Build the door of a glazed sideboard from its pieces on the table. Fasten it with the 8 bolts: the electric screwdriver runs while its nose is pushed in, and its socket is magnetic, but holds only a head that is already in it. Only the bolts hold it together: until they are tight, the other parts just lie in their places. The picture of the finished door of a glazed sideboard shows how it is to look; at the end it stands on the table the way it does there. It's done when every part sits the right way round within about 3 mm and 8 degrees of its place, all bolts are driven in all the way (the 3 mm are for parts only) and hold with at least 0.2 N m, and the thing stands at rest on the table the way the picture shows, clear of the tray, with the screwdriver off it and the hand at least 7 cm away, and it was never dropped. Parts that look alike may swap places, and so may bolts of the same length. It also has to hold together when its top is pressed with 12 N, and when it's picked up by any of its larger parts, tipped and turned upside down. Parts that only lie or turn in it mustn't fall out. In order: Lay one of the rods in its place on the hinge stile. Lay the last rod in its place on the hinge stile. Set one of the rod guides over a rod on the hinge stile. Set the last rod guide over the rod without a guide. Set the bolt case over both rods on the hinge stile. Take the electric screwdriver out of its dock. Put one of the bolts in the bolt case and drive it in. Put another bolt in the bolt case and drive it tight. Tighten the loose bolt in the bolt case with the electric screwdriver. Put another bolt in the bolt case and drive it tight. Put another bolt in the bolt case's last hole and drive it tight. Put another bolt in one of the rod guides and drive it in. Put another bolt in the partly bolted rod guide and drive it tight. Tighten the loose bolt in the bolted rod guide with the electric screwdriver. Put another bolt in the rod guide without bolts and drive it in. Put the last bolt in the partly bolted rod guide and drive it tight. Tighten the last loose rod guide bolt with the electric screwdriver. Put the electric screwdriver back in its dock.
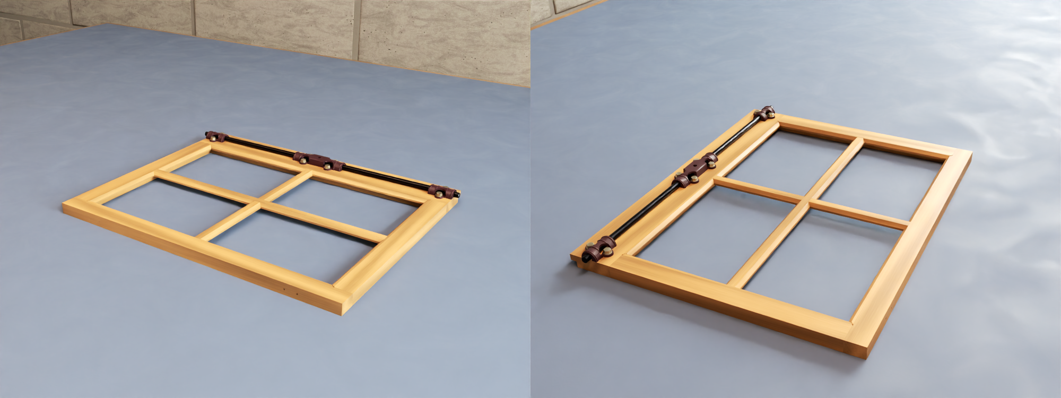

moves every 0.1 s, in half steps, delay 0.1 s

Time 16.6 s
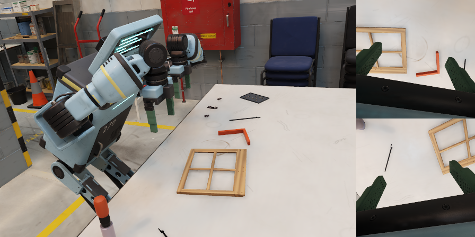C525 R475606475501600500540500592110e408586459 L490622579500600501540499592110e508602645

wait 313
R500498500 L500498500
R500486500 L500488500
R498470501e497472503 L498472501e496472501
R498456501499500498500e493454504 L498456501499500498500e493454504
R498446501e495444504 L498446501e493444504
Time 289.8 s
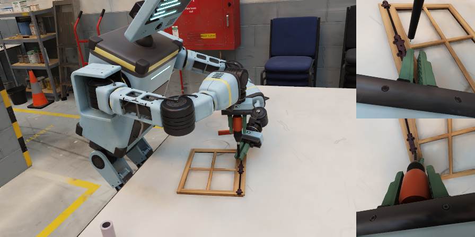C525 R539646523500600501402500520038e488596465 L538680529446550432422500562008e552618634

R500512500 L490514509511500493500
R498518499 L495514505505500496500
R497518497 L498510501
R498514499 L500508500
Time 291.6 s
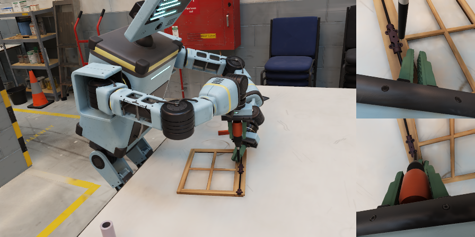C525 R539652523500600501402500520038e487599465 L536683531449557436422500562008e552617634

hold
hold
hold
hold
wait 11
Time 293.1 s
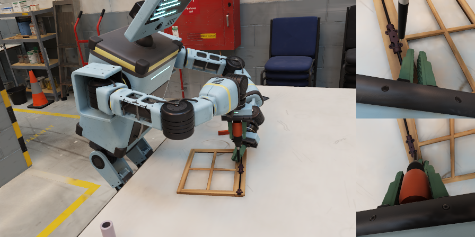C525 R539652523500600501402500520038e487599465 L536683531449557436422500562008e552617634

hold
hold
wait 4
R499502498
R499506496
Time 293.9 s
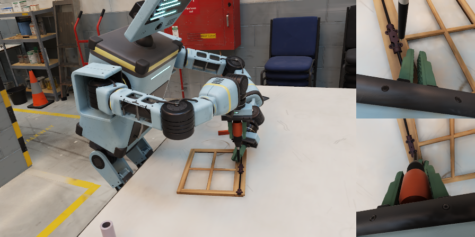C525 R539652523500600501402500520038e487599465 L536683531449557436422500562008e552617634

R498508499
R498508501
R500508500
R500508500
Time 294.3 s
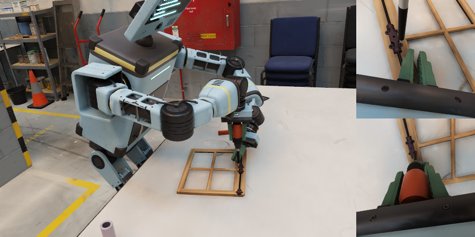C525 R539654522500600501402500520038e487601465 L536683531449557436422500562008e552617634

R500506500
R500506500
R500504500
R500502500
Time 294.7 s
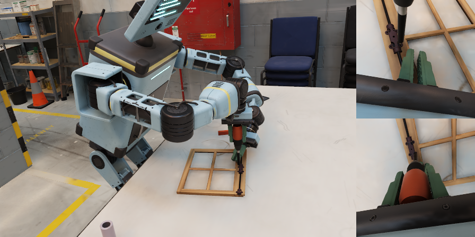C525 R539656522500600501402500520038e487602465 L536683531449557436422500562008e552617634

R500498500
hold
hold
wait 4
L500506500
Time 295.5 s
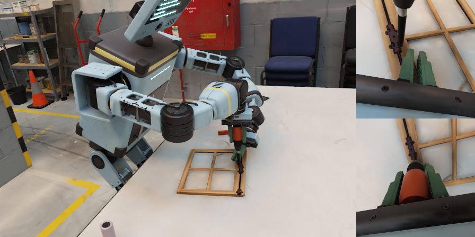C525 R539656522500600501402500520038e487602465 L536683531449557436422500562008e552617634

L500510500
L500510500
L501512502
L499514502
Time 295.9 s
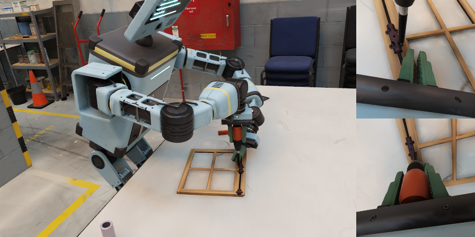C525 R538656522500600501402500520038e487602465 L536684531449557435422501562008e552618634

hold
hold
hold
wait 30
R502496499
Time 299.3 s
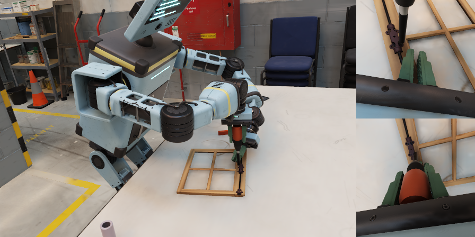C525 R538656522500600501402500520038e487602465 L536684530449556435422501562008e552618634

R504496499
hold
hold
R500500500
R500502500
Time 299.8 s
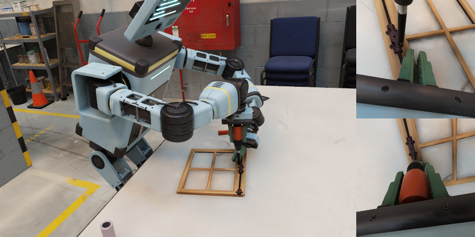C525 R539656522500600501402500520038e487601465 L536684530449556435422501562008e552618634

R500504500
R500504500
R502502499
R502502501
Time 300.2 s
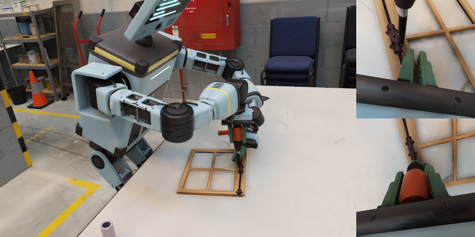C525 R539657522500600501402500520038e487602465 L536684530449556435422501562008e552618634

R502502501
R500504500
hold
R502502499
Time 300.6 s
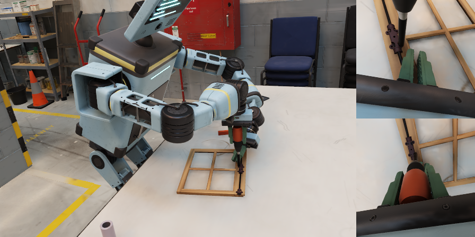C525 R539657523500600501402500520038e487602465 L536684530449556435422501562008e552618634

R502504499
R500498500 L500500500500500500500
hold
hold
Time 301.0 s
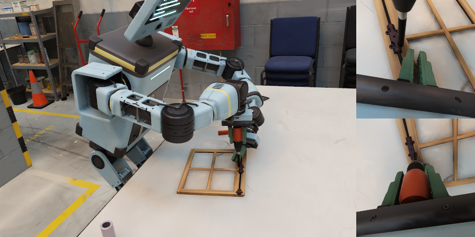C525 R539657523500600501402500520038e487602465 L536684531449556435422501562008e552618634

hold
hold
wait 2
R502500499 L500502500
L498508501502500501500
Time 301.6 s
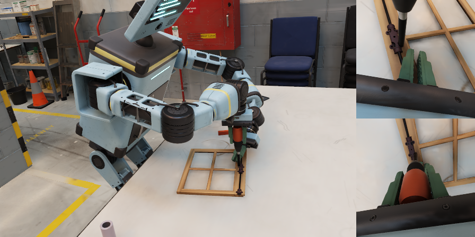C525 R539657523500600501402500520038e487602465 L536684530449556435422501562008e552618634

L496512501504500501500
L496514501
hold
hold
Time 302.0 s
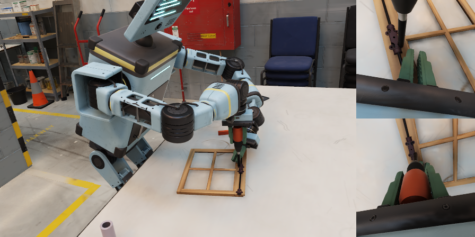C525 R539657523500600501402500520038e487602465 L536684530449556435422500562008e552618633

hold
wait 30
R500502500
R500506500
R502508499
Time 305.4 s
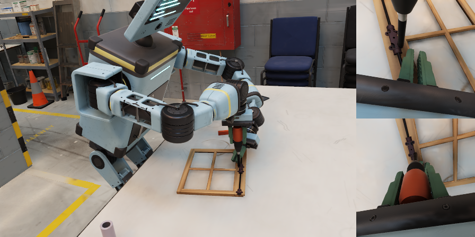C525 R539657523500600501402500520038e487602465 L536684530449556435422500562008e552618633

R502510499
hold
hold
hold
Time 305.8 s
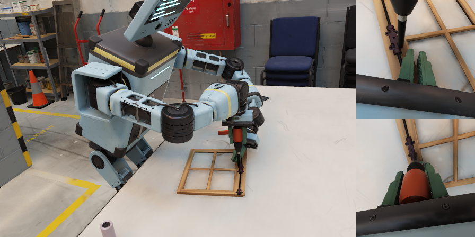C525 R539658523500600501402500520038e487603465 L536684530449556435422500562008e552618633

hold
hold
R502508499
hold
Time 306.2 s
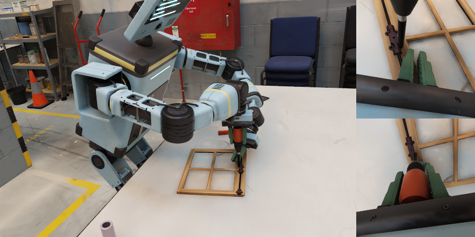C525 R539658523500600501402499520038e487603466 L536684530449556435422500562008e552618633

hold
R500508500
hold
hold
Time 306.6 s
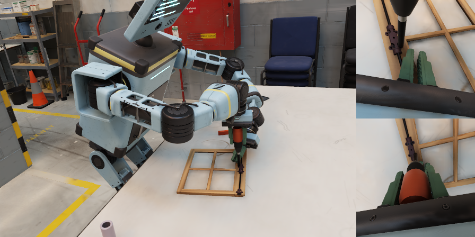C525 R539658523500600500402500520038e487603465 L536684530449556435422500562008e552618633

hold
R502508499
hold
hold
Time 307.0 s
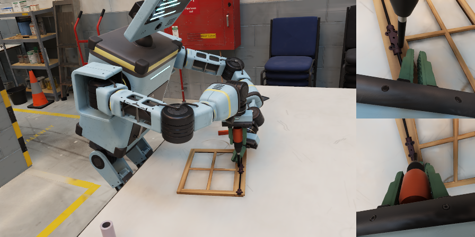C525 R539658523500600501402499520038e487603466 L536684530449556435422500562008e552618633

R500508500
hold
hold
R502508499
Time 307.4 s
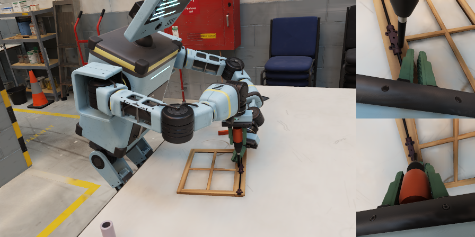C525 R539658523500600500402500520038e487603466 L536684530449556435422500562008e552618633

hold
hold
hold
Re491558507
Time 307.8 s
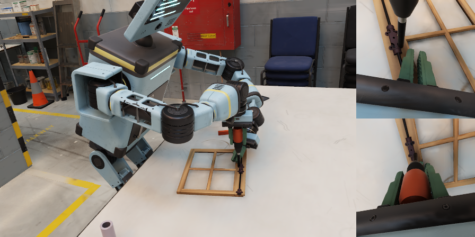C525 R539658523500600501402499520038e487603466 L536684530449556435422500562008e552618633

hold
R499506498
R501500498
R500498500
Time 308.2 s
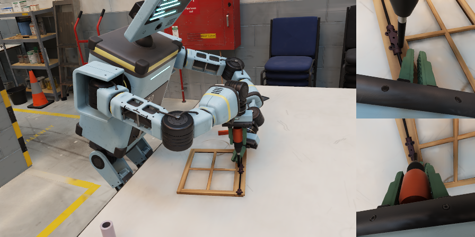C525 R539658523500600501402500520038e486610466 L536684530449556435422500562008e552618634

R500496500
R500492500
R500488500
R500486500
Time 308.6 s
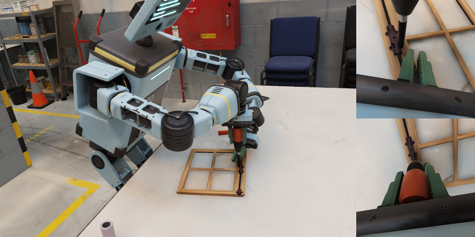C525 R539657523500600501402500520038e486609466 L536684530449556435422500562008e552618634

R500488500
R502488499
R502490499
R500490500
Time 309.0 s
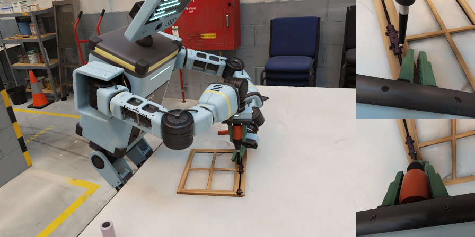C525 R539655523500600501402500520038e487608466 L536684530449556435422500562008e552618633

R499490498
R501490498
R502492499
R502494501
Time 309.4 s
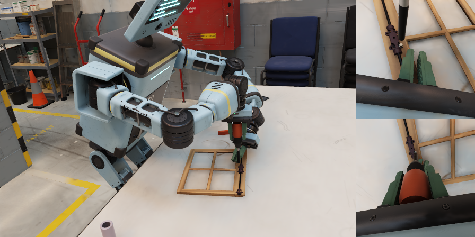C525 R539653522500600501402500520038e487607466 L536684530449556435422500562008e552618633

hold
hold
hold
hold
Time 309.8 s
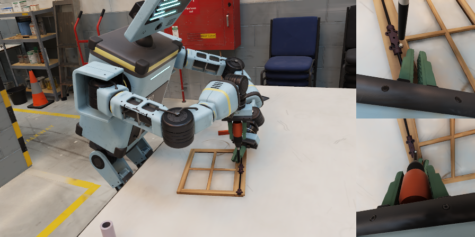C525 R539652523500600501402500520038e487607466 L536684530449556435422500562008e552618634

hold
hold
hold
hold
hold
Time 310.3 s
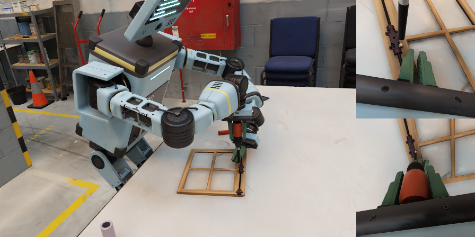C525 R539652523500600501402500520038e487607466 L536684530449556435422500562008e552618634

hold
hold
hold
hold
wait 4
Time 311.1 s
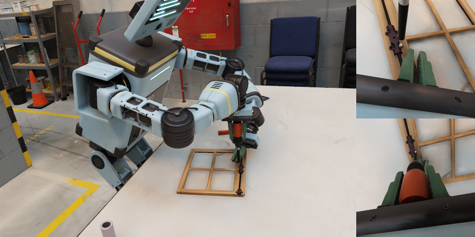C525 R539652523500600501402500520038e487607466 L536684530449556435422500562008e552618634

hold
hold
hold
hold
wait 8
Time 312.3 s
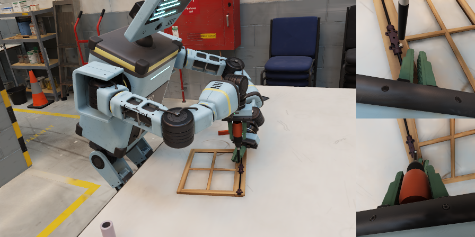C525 R539652523500600501402500520038e487607466 L536684530449556435422500562008e552618634

hold
hold
hold
hold
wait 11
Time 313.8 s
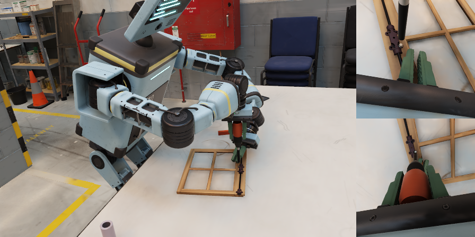C525 R539652523500600501402500520038e487607466 L536684530449556435422500562008e552618634

hold
hold
hold
hold
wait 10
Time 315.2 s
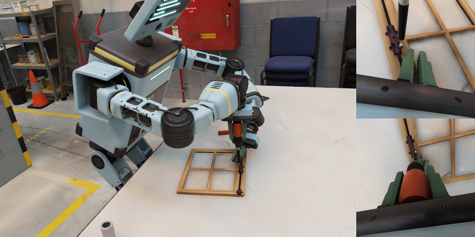C525 R539652523500600501402500520038e487607466 L536684530449556435422500562008e552618634

hold
hold
hold
hold
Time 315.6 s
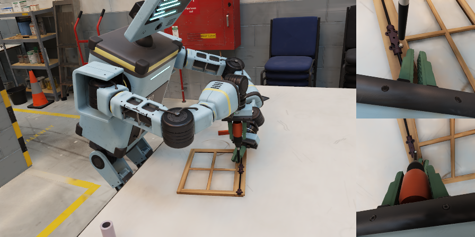C525 R539652523500600501402500520038e487607466 L536684530449556435422500562008e552618634

hold
hold
hold
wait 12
R500494500 L499506502
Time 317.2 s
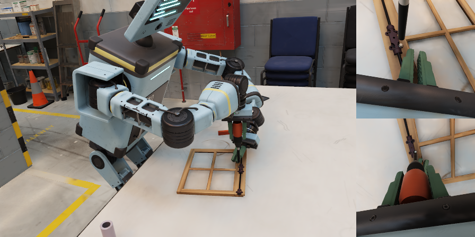C525 R539652523500600501402500520038e487607466 L536684530449556435422500562008e552618634

R502484499 L499498502
R504472491 L503484503
R505464480 L506468507
R509466473 L514466529503498497500
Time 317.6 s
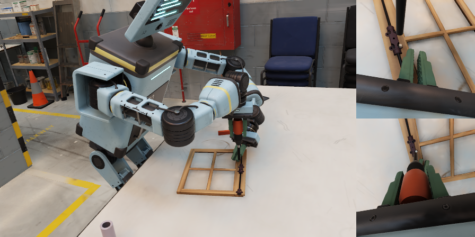C525 R540647520500600501402500520038e487604465 L536680531449557436422500562008e553615635

R511476472 L527472559507494494500
R510482476 L533480582511490493500
R506488484 L534486592514488492500e499442573
R504494491 L533492597516488489500
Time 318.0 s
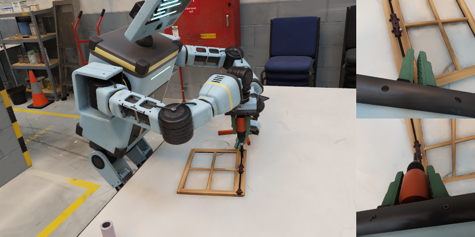C525 R542643515500600501402500520038e486602464 L543675548457565437417499556008e553604649

L535496596516488489500
L533498599516488491500
L533498603516490491500e475458569
L533498605516490491500
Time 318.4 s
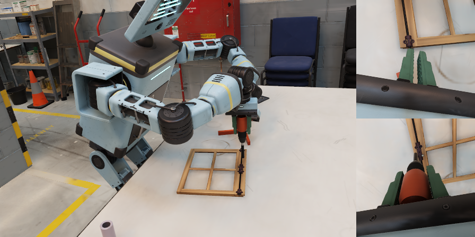C525 R542643515500600501402500520038e486601463 L551675570468575442412500548008e549594665

L534500603517488493500
L533504599517488493500e462490566
L534502594516488491500
L534502594519488493500e460502557
